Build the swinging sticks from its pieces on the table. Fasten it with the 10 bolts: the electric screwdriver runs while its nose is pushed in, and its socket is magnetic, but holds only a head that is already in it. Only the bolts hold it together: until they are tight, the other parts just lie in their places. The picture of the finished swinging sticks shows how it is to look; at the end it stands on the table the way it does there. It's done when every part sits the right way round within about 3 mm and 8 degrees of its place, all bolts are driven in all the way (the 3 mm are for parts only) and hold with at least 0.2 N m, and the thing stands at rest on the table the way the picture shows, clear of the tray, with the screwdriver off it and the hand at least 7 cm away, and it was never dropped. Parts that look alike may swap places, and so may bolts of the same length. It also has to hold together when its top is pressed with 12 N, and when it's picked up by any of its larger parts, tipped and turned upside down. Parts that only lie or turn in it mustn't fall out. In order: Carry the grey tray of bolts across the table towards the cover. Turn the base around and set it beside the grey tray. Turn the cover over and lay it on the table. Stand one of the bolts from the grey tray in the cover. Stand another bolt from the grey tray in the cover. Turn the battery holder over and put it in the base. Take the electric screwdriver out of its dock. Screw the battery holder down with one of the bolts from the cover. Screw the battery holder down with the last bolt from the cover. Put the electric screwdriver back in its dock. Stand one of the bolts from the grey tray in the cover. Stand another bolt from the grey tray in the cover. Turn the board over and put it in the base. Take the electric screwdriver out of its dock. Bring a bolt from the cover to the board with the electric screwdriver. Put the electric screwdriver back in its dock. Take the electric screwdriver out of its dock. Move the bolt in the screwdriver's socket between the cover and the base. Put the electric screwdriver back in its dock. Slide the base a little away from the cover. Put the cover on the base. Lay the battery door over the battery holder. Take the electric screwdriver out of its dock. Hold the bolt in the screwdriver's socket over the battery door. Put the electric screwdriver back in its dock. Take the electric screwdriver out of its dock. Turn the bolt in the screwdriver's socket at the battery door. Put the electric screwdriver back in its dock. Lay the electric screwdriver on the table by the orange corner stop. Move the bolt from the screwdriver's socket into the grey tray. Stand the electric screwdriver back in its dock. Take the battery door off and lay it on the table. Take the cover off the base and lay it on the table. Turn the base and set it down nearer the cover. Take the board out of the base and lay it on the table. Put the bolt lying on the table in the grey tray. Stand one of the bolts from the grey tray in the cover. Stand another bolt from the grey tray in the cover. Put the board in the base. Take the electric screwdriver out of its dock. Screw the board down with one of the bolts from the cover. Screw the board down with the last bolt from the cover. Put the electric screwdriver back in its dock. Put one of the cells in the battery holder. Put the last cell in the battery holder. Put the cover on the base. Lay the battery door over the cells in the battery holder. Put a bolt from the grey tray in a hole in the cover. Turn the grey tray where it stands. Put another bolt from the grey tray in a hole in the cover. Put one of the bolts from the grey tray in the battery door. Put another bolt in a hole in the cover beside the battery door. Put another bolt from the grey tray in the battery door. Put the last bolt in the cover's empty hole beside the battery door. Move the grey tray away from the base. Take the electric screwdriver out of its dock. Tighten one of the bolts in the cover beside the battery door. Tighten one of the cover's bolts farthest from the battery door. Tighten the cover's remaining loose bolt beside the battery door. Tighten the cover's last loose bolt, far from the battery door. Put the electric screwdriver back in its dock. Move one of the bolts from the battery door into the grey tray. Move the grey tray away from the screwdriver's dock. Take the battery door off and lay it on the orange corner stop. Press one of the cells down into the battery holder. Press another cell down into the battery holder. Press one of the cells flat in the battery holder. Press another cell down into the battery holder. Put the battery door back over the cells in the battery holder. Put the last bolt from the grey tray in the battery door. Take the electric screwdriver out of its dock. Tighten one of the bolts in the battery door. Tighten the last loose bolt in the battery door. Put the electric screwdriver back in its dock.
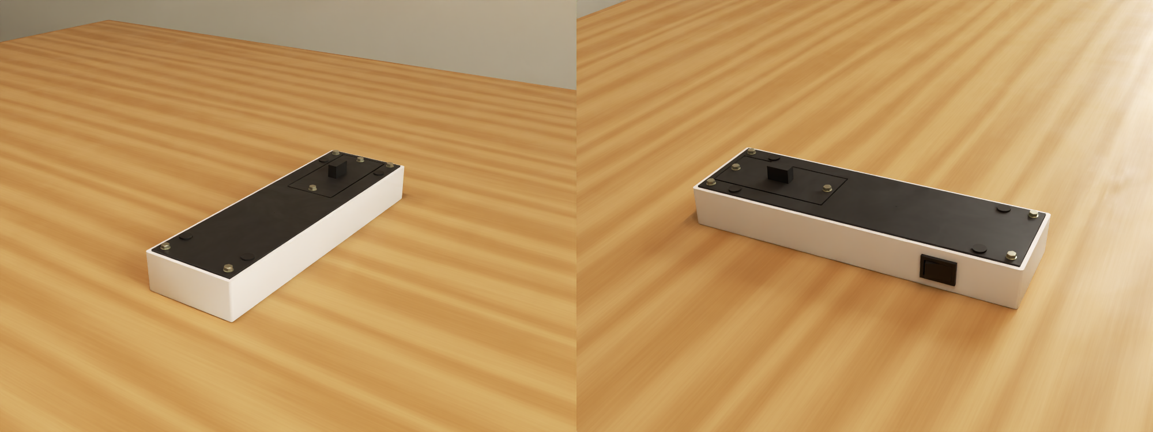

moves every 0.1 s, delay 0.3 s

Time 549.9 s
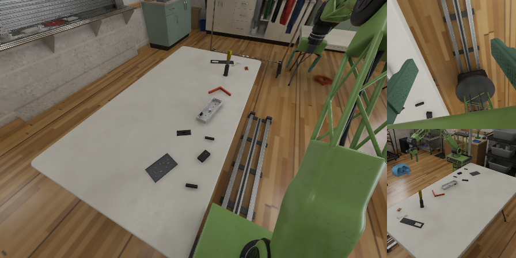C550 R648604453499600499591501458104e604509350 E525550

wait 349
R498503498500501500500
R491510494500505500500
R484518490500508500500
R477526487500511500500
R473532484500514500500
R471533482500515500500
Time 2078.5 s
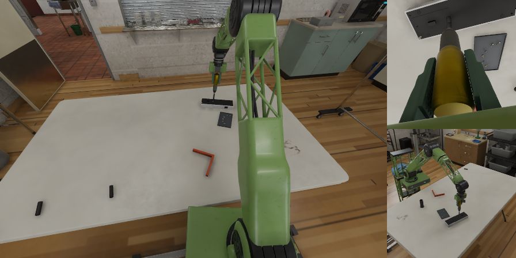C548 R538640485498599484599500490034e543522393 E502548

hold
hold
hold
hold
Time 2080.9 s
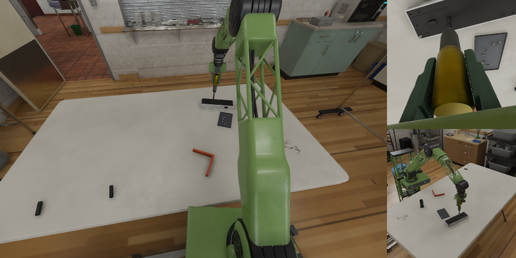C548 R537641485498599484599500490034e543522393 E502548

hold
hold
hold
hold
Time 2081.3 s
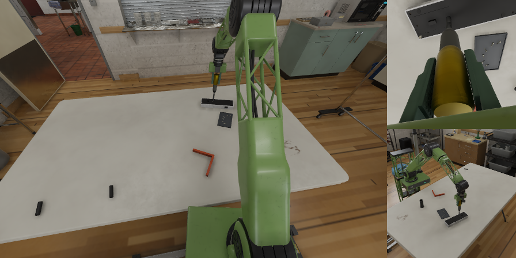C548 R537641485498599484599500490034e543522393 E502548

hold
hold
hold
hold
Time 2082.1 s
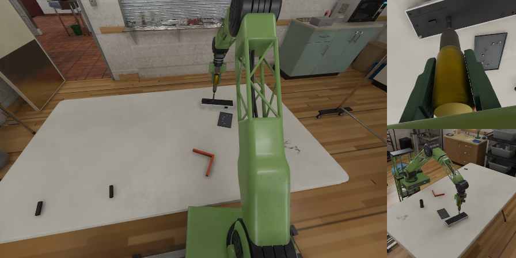C548 R537641485498599484599500490034e543522393 E502548

hold
hold
hold
hold
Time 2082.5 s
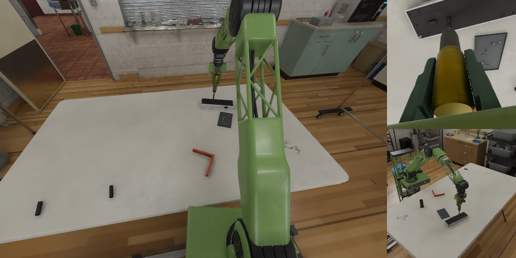C548 R537641485498599484599500490034e543522393 E502548

hold
hold
hold
hold
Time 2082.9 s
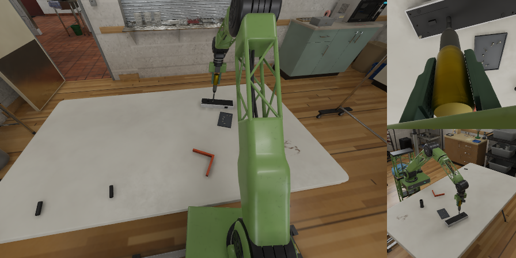C548 R537641485498599484599500490034e543522393 E502548

hold
hold
hold
hold
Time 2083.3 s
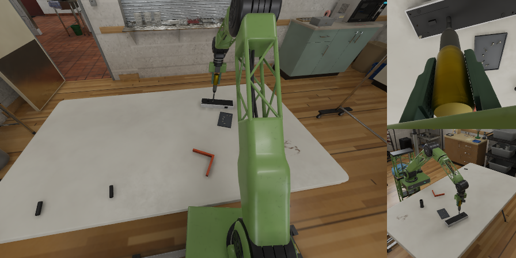C548 R537641485498599484599500490034e543522393 E502548

hold
hold
hold
hold
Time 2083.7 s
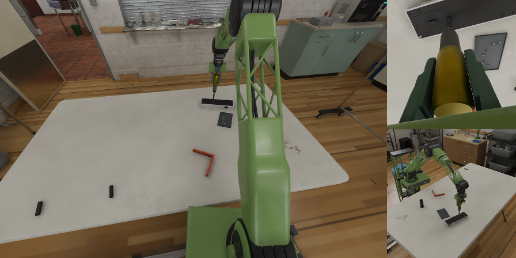C548 R537641485498599484599500490034e543522393 E502548

hold
hold
R500498500
R500496500
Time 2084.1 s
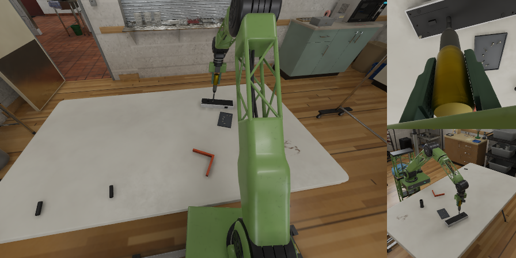C548 R537641485498599484599500490034e543522393 E502548

R500496500
R500497500
R500498500
hold
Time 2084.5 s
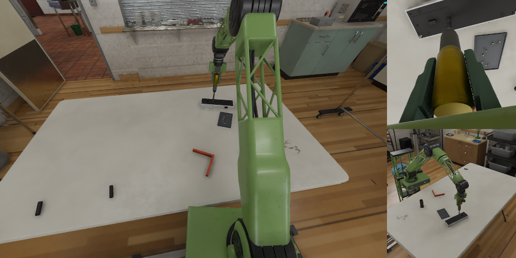C548 R537640485498599484599500490034e543521393 E502548

hold
hold
hold
hold
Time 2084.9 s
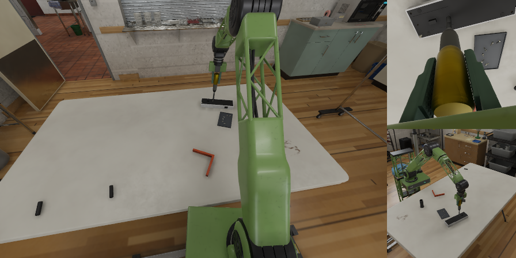C548 R537639485498599484599500490034e543521392 E502548

hold
hold
hold
hold
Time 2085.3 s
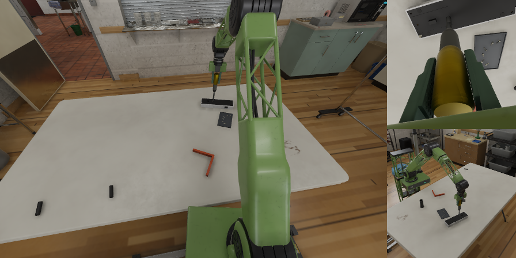C548 R537639485498599484599500490034e543521392 E502548

hold
hold
hold
hold
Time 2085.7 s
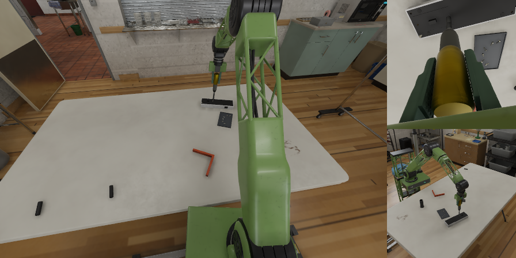C548 R537639485498599484599500490034e543521392 E502548

hold
hold
hold
hold
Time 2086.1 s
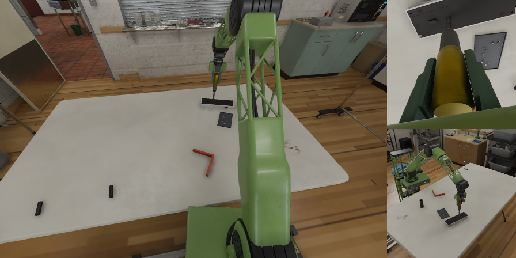C548 R537639485498599484599500490034e543521392 E502548

hold
hold
hold
hold
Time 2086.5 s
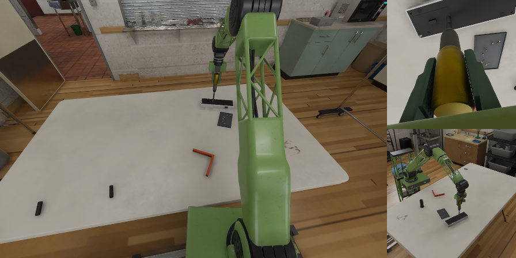C548 R537639485498599484599500490034e543521392 E502548

hold
hold
hold
hold
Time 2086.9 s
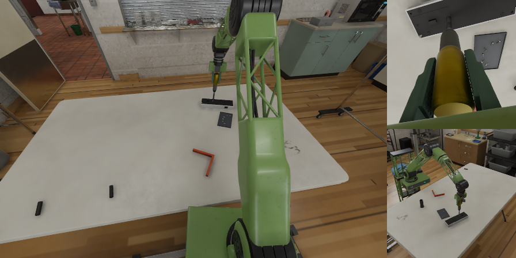C548 R537639485498599484599500490034e543521392 E502548

hold
hold
hold
hold
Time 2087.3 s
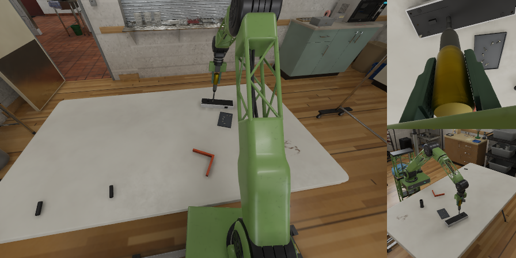C548 R537639485498599484599500490034e543521392 E502548

hold
hold
hold
hold
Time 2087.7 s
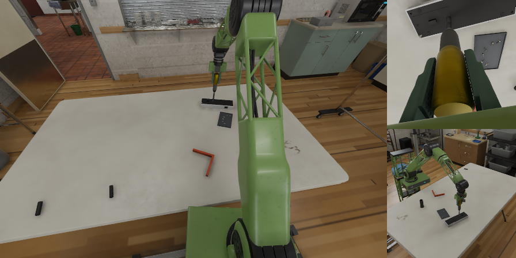C548 R537639485498599484599500490034e543521392 E502548

hold
hold
hold
hold
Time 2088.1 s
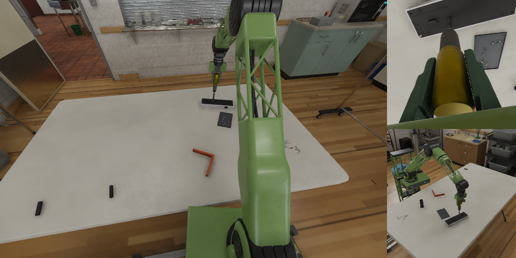C548 R537639485498599484599500490034e543521392 E502548

hold
hold
hold
hold
